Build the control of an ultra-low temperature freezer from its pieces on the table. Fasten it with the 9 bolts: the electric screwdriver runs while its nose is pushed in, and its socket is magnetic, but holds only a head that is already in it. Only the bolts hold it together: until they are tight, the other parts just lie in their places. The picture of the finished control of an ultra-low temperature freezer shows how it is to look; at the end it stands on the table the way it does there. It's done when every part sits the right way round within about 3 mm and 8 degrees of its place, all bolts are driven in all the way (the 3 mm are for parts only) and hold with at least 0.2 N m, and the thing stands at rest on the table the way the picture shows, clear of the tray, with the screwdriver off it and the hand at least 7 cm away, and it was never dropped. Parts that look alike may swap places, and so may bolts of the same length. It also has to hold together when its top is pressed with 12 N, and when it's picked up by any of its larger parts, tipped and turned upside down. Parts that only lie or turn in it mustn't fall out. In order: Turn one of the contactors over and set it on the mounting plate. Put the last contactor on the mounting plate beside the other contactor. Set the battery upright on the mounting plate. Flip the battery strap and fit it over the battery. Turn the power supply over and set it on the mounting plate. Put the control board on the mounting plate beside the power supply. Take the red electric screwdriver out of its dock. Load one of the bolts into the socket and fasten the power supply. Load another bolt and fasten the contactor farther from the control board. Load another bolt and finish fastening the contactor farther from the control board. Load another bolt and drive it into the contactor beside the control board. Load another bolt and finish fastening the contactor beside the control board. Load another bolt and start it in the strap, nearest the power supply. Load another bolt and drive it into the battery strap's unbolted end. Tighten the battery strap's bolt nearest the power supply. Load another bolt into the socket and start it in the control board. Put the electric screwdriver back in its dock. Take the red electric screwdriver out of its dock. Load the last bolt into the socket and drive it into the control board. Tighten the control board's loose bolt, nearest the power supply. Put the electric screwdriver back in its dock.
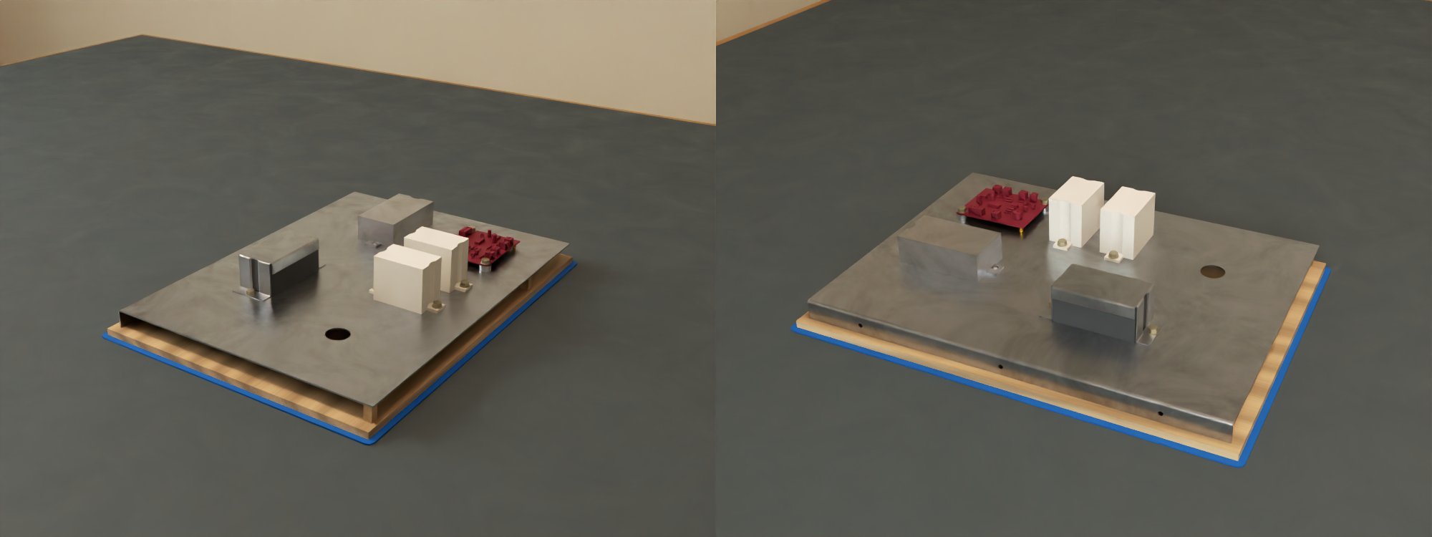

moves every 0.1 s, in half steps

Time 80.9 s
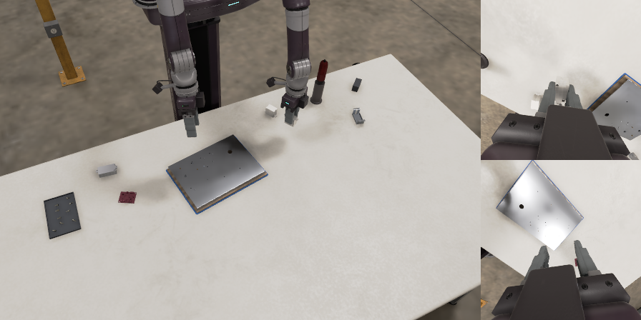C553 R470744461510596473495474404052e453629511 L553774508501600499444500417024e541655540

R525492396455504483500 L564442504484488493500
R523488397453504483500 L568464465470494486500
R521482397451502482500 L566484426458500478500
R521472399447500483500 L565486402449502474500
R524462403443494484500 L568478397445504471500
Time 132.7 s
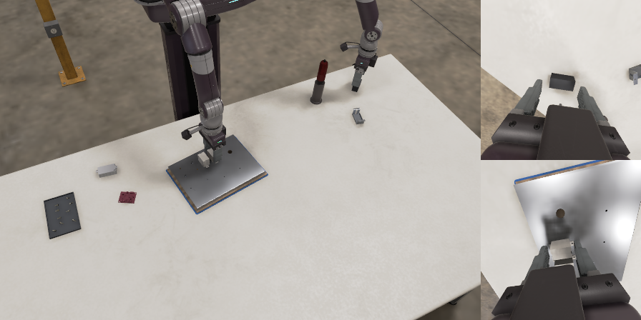C553 R482791478499600500555500417048e468671504 L627790576500600500456500410072e590674588

R498498500
R496492501
R496480501
R498470500
R498468500
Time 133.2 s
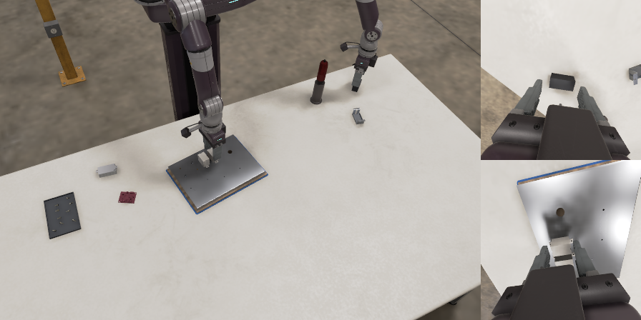C553 R482787478499600500555500417048e468667504 L627790576500600500456500410072e590674588

R498474500
hold
hold
hold
hold
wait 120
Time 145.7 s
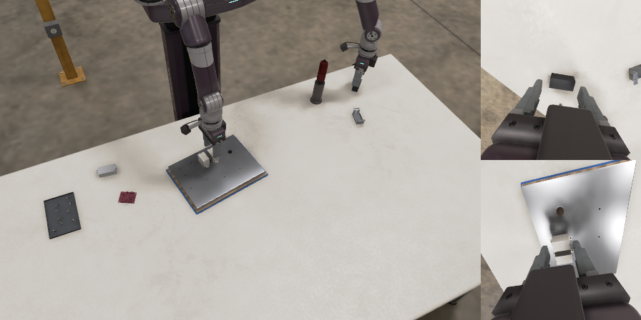C553 R482784478499600500555500417048e468664505 L627790576500600500456500410072e590674588

L498500500
L500510498502498500500
L499522496502496500500
L499528496
L498526498
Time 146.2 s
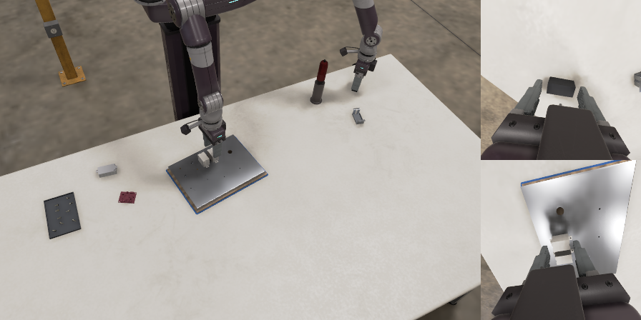C553 R482784477499600500555500417048e468664505 L627795575500600501458501409072e590679587

L498514498
hold
hold
L497498503500500500460
L497498503500500500460
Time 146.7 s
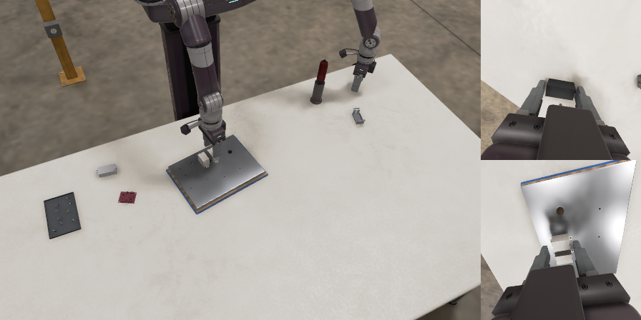C553 R482784478499600500555500417048e468664505 L627796575500600501458501409052e589682587

L498498500500500500460
L498496500500500500490
L498496500500500500490
L498498500500500500490
hold
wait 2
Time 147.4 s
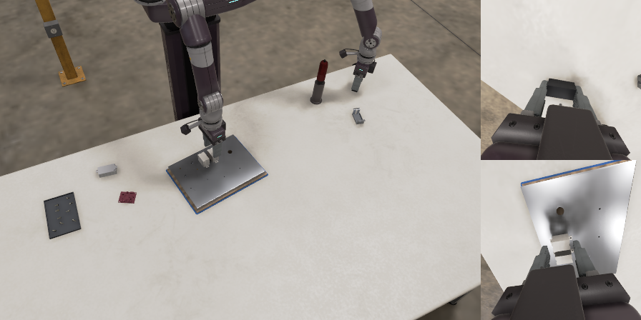C553 R482784478499600500555500417048e468664505 L627796575500600501458501409052e589682587

hold
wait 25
R499496504502512498500 L498484500
R498492509503532495503 L498466500
R497488515505550493500 L493442495498504500500
R498486517506564490496 L485422487498508502500
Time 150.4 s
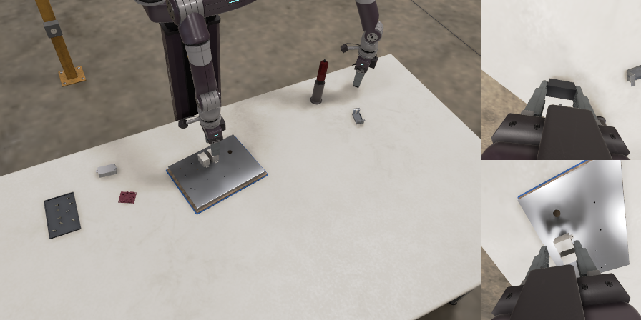C553 R482783480503600502530501405051e467662504 L626788574500600500456500410052e590674587

R498484521508574490500 L467420470497518507500
R500482520512582491500 L446432450496528509500
R499484523517586492500 L435446438492536512500
R499484523519586492500 L428452434491540514500
R499482525519586494500 L426456434490540512500
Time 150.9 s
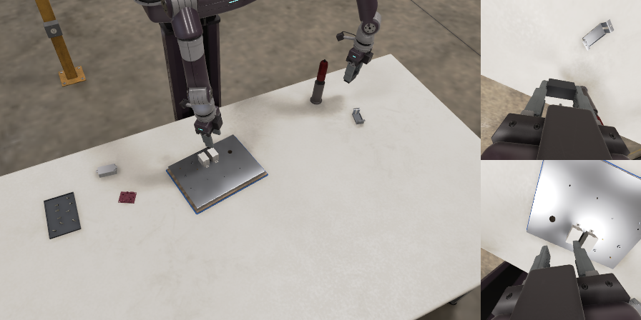C553 R483779485515599508454514412047e463657504 L611772560491600497432492427052e585656579

R498482527524586497503 L421458435488540513500
R497482525526584498500 L415462439486542513500
R499482525529584500495 L412466441486544511500
R499480525531584500500e489486486 L409472446484546510500
R499482523531584501500 L404478451482546512500
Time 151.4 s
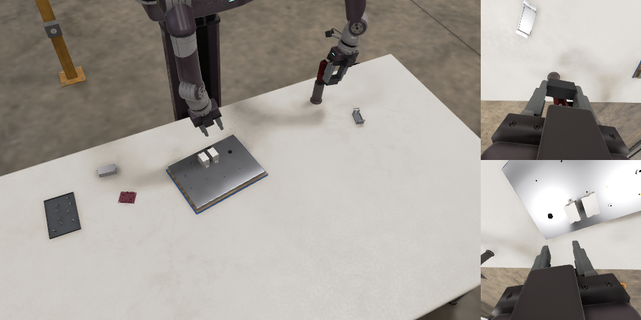C553 R483773492525595517407528479045e460653503 L588763545479597491411477462052e575646570

R499482523533582503500 L400482454480544511500
R500482527536582505500 L398488456480544511500
R499480525536582506500 L397488461479546509500
R499482525536580506500 L396488463477546509500
R499480525539578508500 L396490465478544511500
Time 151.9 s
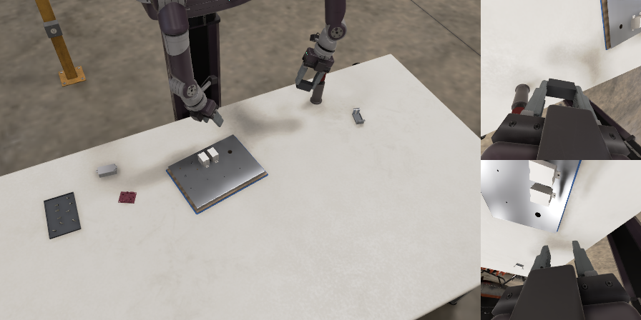C553 R483769498536590524420516558045e456650501 L561760534466593486406467506052e564643563

R497480525541578510503 L395494469478542513500
R499480525543578509500 L393496470478542513500
R501480522543576509496 L395496469481542514500
R501482522541574512500 L394498472483540514500
R501482522541574512500 L394500474483538514500
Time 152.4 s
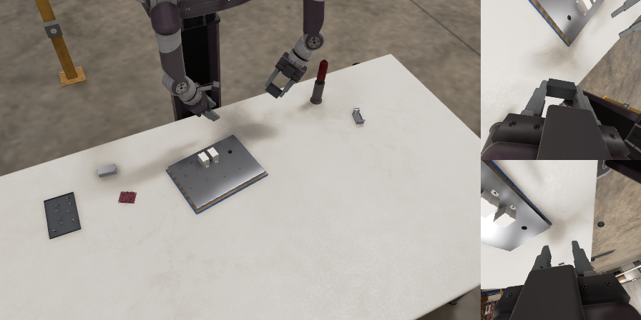C553 R484764504547583528480479596043e453648500 L533760526450586487420460546052e551645556

R501480522543574511500 L394500476483536514500
R499480523545572511500 L395500478483536514500
R499480523547568510500 L395502478483536514500
R501482522549568510503 L395504480482534512500
R501482522547564510500 L403504476466530505500
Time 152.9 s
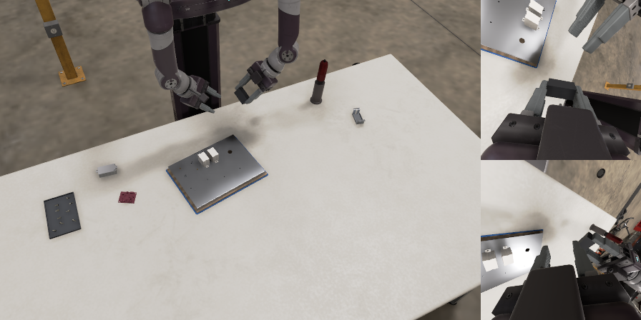C553 R484759510559576528543441569046e449646499 L505761520438578493445463574052e536651549

R501482522545556509496 L413502476442528496500
R500484518541546508500 L428502479435524494500
R499488516536536506500 L444502486448518495500
R501492512526524505500 L463500492469512499500
L485498497486506501500
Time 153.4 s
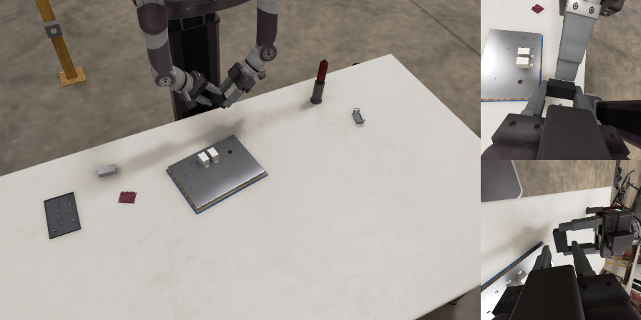C553 R484756513564570530564429529042e446646498 L489762516437572473459499591052e524655555

R502498502 L498498498
hold
hold
hold
hold
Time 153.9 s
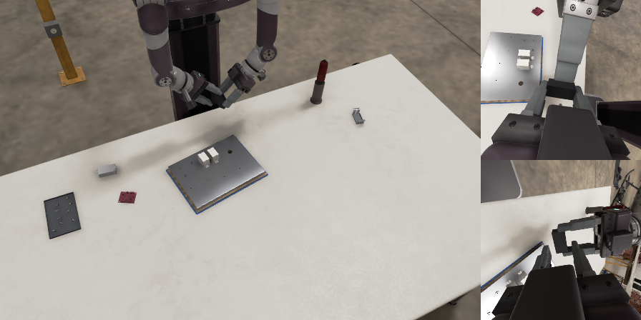C553 R484756513564570530564429529042e446646498 L489762516436572472460500591052e524656555

hold
hold
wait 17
R501500504
R508508507500502502500
R514518509500504502500
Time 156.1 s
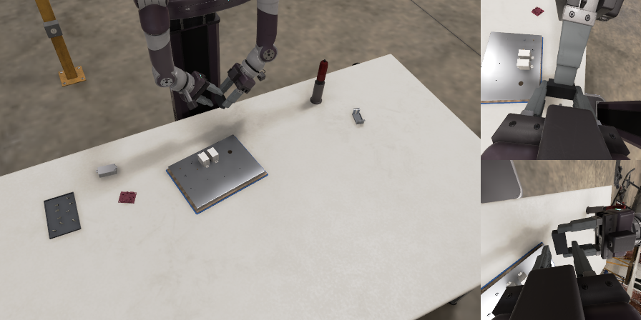C553 R485758514564571529565429528042e447647498 L489762516436572472460500591052e524656555

R517520511
R515518511500502500500
R515516511
R512512508
R508506507
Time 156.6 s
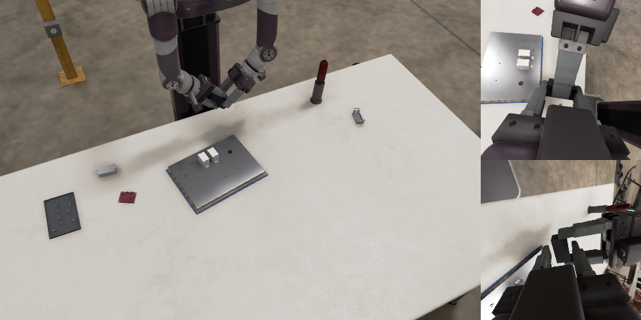C553 R489762516564571529565429527042e451652498 L489762516436572472460500591052e524656555

hold
hold
hold
R500498502500500500460
R500498502500500500460
R500498502500500500466
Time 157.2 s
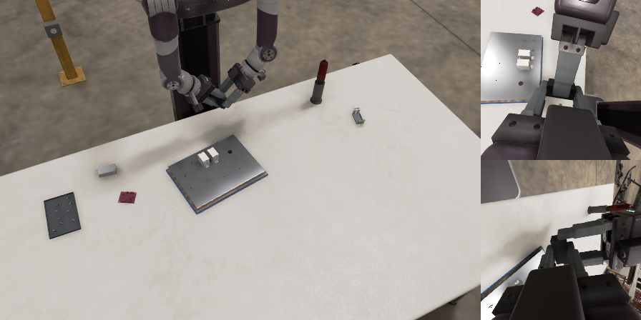C553 R489762516564571529565429527027e452652498 L489762516436572472460500591052e524656555

hold
hold
hold
hold
hold
hold
hold
hold
hold
hold
hold
hold
L500498502500500500514
L500498502500500500513
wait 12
L501496504
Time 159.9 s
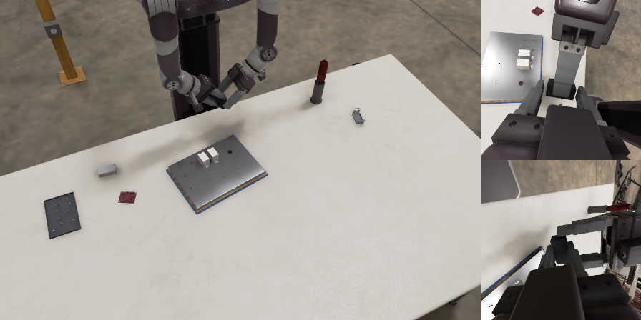C553 R489762516564571529565429527027e452652498 L489762516436572472460500591065e524656555

L513484512508500500500
L529470518519498502500
L551460530544490507500
L572456542569480508500
L594464545567468498500
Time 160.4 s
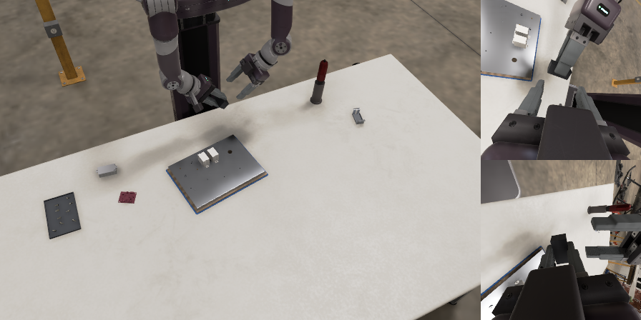C553 R489762516565571529565429527027e452652498 L503753522436577492450466580065e532646552

R500500498498498500500 L603474541553458482500
R501504487490490502500 L605478541545450474500
R505510474480478504500 L605480541545446470500
R509518455473464508500 L607480540543444470500
R514522440466452512500 L609478540540442469500
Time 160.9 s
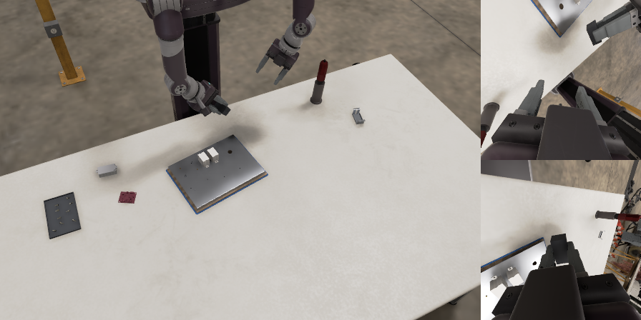C553 R491766508555578530560438551027e454652499 L532747532459591500413461529065e543632556

R515526427455442512500 L609478540538440467500
R516526421447438509500 L607478542533438464500
R516526421444434508500 L605478539518438459500
R515524419445432510500 L599478532504440454500
R515524419452430514500 L579482524500452461500
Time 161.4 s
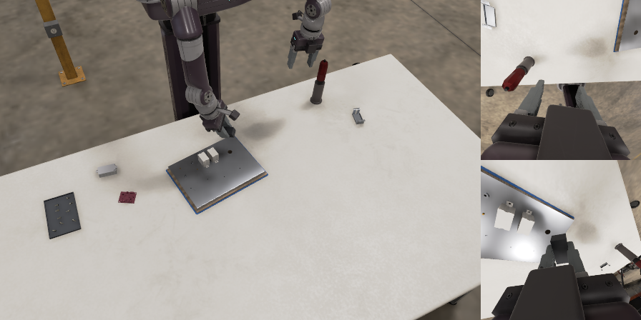C553 R495773486531594516516478596027e464654501 L560742540492600500405493470065e549622563

R515524419461428519500 L555488517501466475500
R515524419468428521500 L529494510501482487500
R514526421472428522500
R512526432476434524500
R506526443482446520500
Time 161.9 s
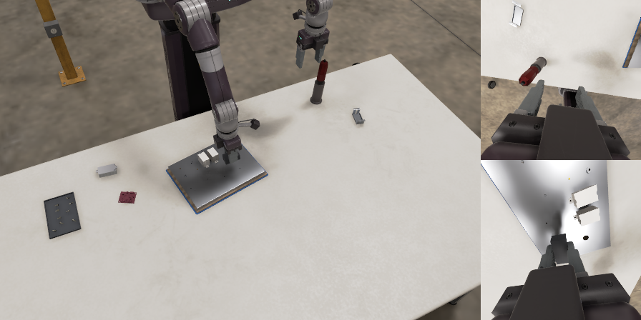C553 R499781465505600503455499589027e471669503 L565741542500600500408500460065e549619565

R503532467489466515500
R501538485495484507500
R500538498498494502500
R498534502
R497520505
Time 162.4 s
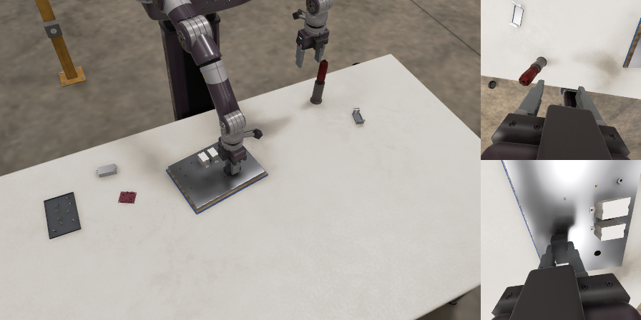C553 R499790462500600501444499583027e472686506 L565741542500600500408500460065e549619565

hold
hold
hold
hold
hold
hold
hold
R498498502
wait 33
R498502500498500498500
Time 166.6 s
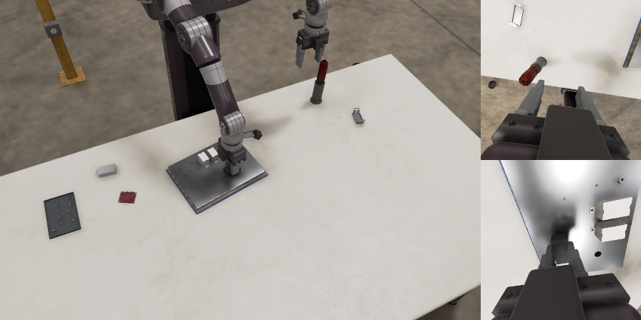C553 R499791462500600500445500583027e472687506 L565741542500600500408500460065e549619565

R498506500
R498506502
R498504502
hold
hold
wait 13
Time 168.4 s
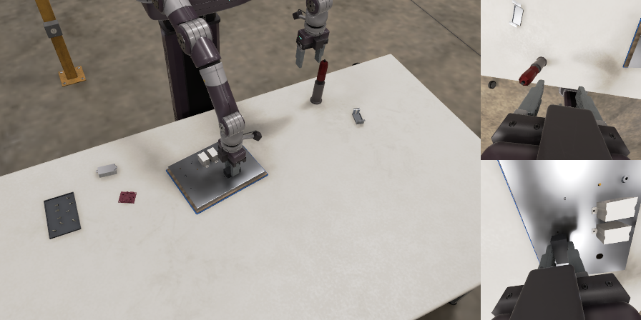C553 R499792462500600500445501583027e471688506 L565741542500600500408500460065e549619565

R498500500
hold
hold
R498500502
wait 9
R498500502500500498514
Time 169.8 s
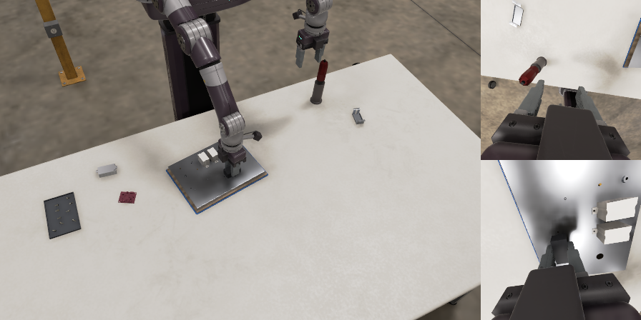C553 R499792461500600499445501583027e471689506 L565741542500600500408500460065e549620565

R498500502500500498511
hold
hold
hold
R498488502
